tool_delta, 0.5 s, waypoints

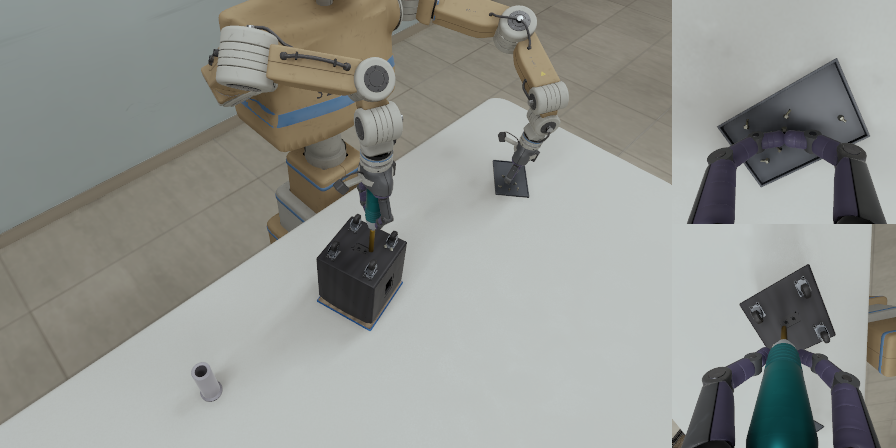R 65 751 664, 1 100 0, -46 0 89, 25, tips 0 -22 146, 0 20 146. L 503 1029 1051, -10 99 7, 58 0 81, 0, tips 0 7 130, 0 -6 131. Base. Camera 1038, -1 76 65, 100 2 0

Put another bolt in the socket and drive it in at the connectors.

R500500504500499499486t500527488i500464481 L501500488500500501501t500494497i500509494 B500501500
